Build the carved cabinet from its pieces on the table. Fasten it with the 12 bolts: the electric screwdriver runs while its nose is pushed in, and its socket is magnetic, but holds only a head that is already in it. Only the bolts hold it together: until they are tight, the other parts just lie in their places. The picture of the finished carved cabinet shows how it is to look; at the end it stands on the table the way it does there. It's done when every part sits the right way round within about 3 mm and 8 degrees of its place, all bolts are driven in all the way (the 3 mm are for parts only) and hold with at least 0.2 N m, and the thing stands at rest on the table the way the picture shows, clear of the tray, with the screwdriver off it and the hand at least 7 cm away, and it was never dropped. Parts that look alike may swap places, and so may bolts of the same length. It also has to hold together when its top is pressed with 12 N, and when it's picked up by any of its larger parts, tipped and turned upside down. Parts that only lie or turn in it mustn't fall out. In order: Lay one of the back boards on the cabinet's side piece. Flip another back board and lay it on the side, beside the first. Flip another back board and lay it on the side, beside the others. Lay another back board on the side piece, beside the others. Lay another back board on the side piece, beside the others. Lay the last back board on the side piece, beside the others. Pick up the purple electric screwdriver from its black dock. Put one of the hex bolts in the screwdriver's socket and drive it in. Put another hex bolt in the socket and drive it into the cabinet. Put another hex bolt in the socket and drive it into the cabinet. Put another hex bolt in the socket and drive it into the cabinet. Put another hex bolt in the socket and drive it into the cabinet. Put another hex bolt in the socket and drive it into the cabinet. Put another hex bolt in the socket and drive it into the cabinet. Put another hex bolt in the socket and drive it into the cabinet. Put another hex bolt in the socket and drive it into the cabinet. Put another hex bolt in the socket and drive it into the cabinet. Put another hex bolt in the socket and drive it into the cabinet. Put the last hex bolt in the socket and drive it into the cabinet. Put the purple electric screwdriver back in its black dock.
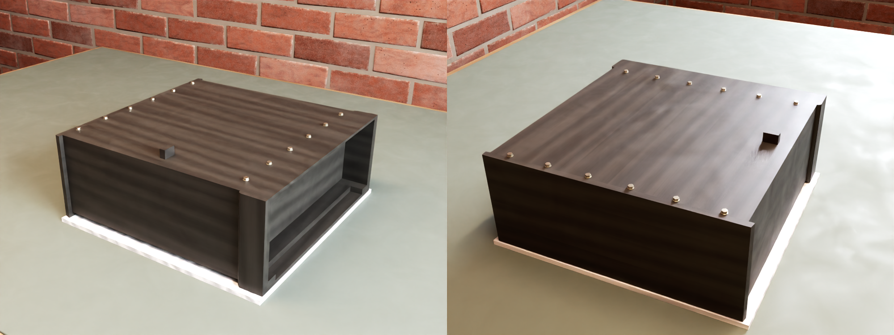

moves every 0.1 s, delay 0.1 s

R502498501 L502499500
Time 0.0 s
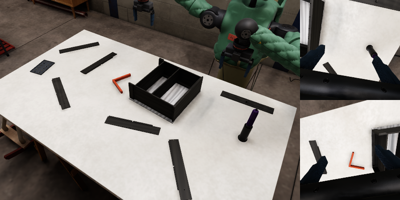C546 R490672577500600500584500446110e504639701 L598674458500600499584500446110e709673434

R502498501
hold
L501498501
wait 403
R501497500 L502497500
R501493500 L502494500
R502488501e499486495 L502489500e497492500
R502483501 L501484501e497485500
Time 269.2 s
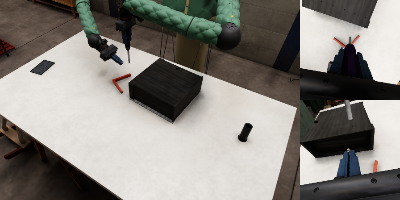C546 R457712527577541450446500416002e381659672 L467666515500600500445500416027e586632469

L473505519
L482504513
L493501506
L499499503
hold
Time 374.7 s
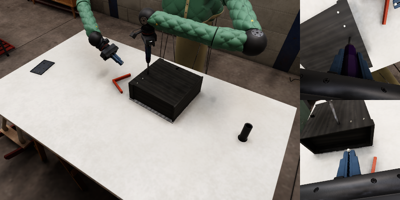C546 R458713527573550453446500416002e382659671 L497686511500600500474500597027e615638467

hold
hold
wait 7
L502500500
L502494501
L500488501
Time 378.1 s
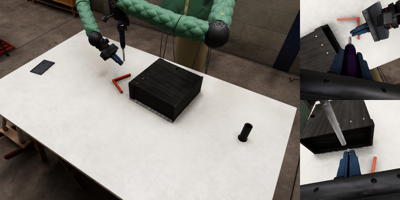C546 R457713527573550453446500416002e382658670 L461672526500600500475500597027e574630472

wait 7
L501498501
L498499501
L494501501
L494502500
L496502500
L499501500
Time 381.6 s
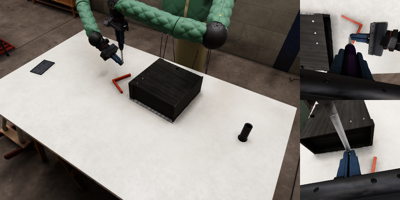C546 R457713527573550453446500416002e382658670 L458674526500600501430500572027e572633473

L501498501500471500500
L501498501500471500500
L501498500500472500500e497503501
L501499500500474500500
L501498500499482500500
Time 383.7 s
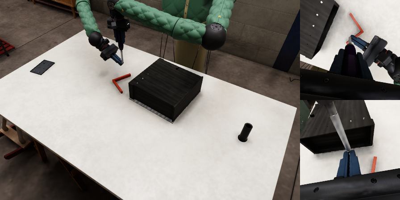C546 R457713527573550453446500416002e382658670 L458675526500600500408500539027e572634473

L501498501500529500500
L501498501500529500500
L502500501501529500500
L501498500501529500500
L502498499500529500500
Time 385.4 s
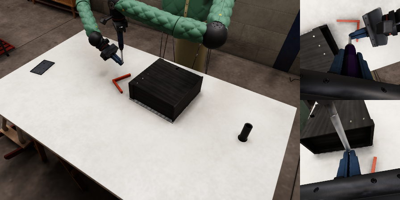C546 R458713526573550453446500416002e382657670 L458674526500600500467500595027e572632473

L502498501499471500500
L503498501499471500500
L502498501500471499500e496502501
L502498500500471499500
L501498500500471499500
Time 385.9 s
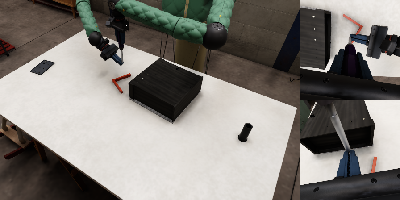C546 R458713527573550453446500416002e382658670 L458675526500600501422499563027e572633473

L502498501500471499500
L502498501499472499500
L502498501499474499500
L502498501500478499500
L502499501500488500500
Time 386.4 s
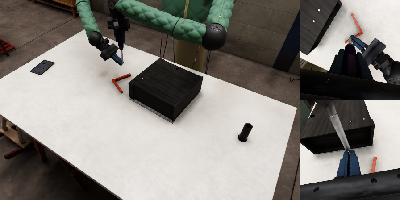C546 R458713526573550453446500416002e382658670 L458674526500600500402499519027e572634473

L502499500500496500500
hold
hold
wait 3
L501497500
L501497499
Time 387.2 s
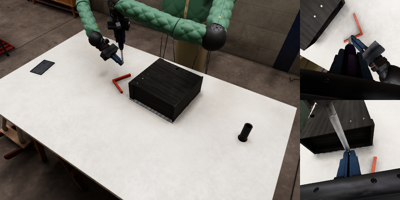C546 R458713526573550453446500416002e381658670 L458674526500600501401499512027e572635473

L501498499
hold
L502499500
hold
hold
hold
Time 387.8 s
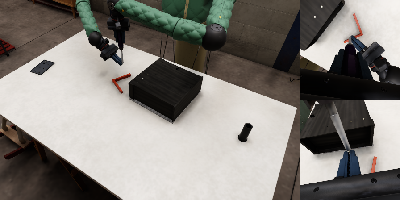C546 R458713526573550453446500416002e381658670 L458674526500600501401500513027e572635473

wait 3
L502496502
L502492504
L503490506
L505490508
L505493507
hold
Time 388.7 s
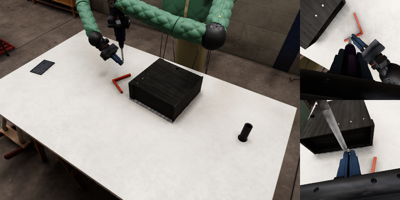C546 R457713527573550453446500416002e381658671 L459672528500600501401500513027e572634473

hold
hold
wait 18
L501498500
L499500496
L497502494
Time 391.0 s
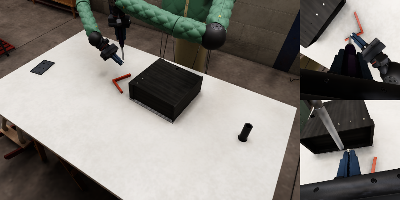C546 R457713527573550453446500416002e381658671 L459672528500600501401500513027e571633473

L497503495
L499502498
L501501499
L501500500e498500501
L502500500
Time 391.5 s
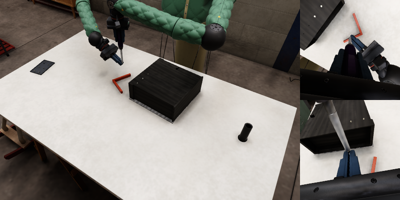C546 R457713527573550453446500416002e381658671 L458674526500600501401500513027e571634473

L502500500
hold
R501498500
hold
hold
hold
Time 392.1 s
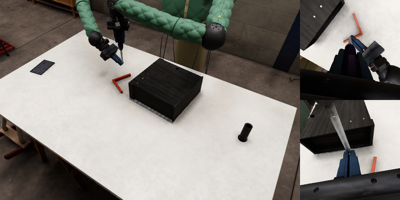C546 R457713526573550453446500416002e382658670 L458674526500600501401500513027e572634473

hold
L502498500500498500500
L502498501500490500500
L501498501500481500500
L501498501500475500500
L501498500500472500500
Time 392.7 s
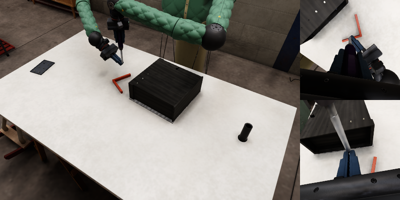C546 R457713526573550453446500416002e382658670 L458674526500600501400500495027e572634473

L502498501500470500500
L502498501500471500500
L502498501500471500500e496503502
L501497500500470500500
L501497500500470500500
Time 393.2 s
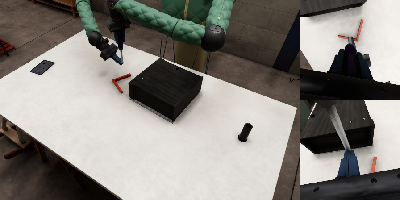C546 R457713527573550453446500416000e382658670 L458675526499600500413500451027e571636474

L502497501500472500500
L502497501500473500500
L502497501500475500500
L502497501501485500500
hold
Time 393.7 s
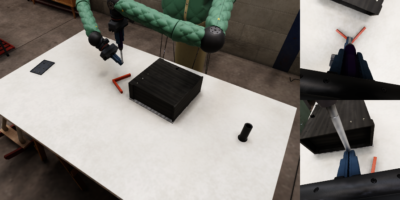C546 R457713527573550453446500416001e382657670 L458674526499600500450499413027e571638474

hold
hold
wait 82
R502499500500500501514
R502499500500500501507
hold
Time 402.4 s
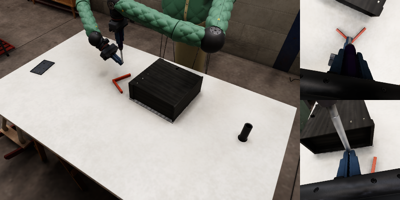C546 R457713527573550453446500416002e382657670 L458674526499600500451500413027e571638474

R501499500
L502498500
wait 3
R498499502 L502494500
R491501507 L503485499
R482502511 L512481498e505491497
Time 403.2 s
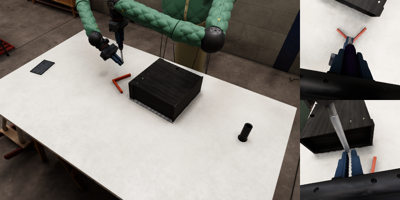C546 R457713527573550453446500416007e382657671 L458674526500600501451500413027e571638474

R475502514 L528486498
R467501514501501500500 L544495496
R461500514504502499500 L553501494
R456503516509506497500 L557505493
R458504516516510496500 L557508494
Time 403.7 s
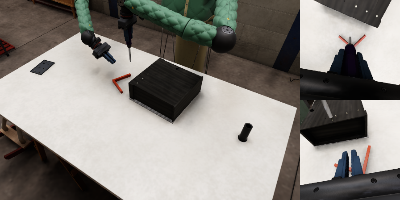C546 R442715533572551453445502417007e382656680 L473670524499600500451500413027e585637470

R459505516522514495500e497484505 L554511495e550507495
R459505515524515494500 L550513495
R457506515524516494500 L543515495
R460506514524517494500 L532515497
R460505514524518495500 L519511499
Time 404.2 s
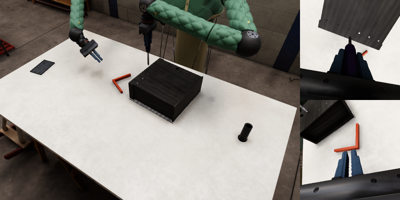C546 R420718541567560457429535438007e381648687 L499676521499600500451500413027e611640467

R460505514523518496500 L509505500
R462505515522518496500e497490497 L503500501
R462505515522519496500
R461505515522520497500
R461505515521520497500
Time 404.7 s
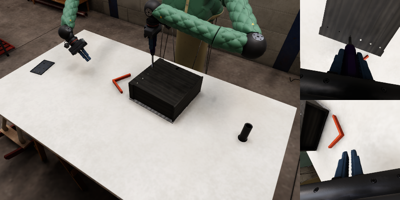C546 R400721549560571462421558483007e380642689 L504680521500600501451500413027e616643467

R461506515520521498500
R461505515520521498500
R460505515520522498500e498494490
R459504512519522498500
R460506512518522499500
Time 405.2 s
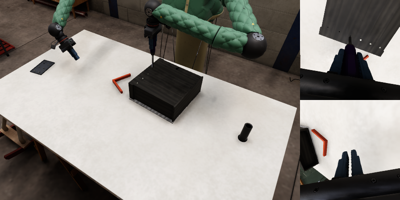C546 R379725556552580469428560534007e379638690 L504680521500600501451500413027e617642467

R461506512518523499500
R463505512518524500500
R463505512518524500500
R463504511517525501500
R463505513516525501500e497498482
